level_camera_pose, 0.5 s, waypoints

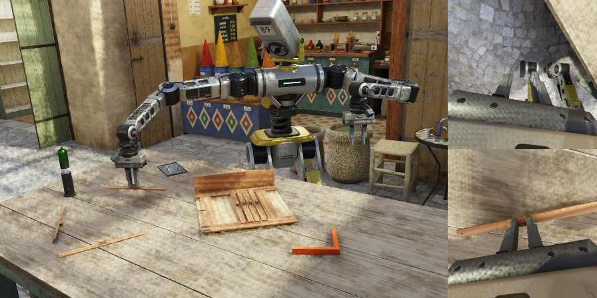R -387 619 1558, 0 100 0, -97 0 22, 17. L 498 525 1642, 0 100 -1, -100 0 4, 32. Base. Camera 677, -2 30 95, 100 6 0
R403655640500600500403500522017 L624631661500600499400500504032 B500500500

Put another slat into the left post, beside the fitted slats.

R440649609500600500405500469010
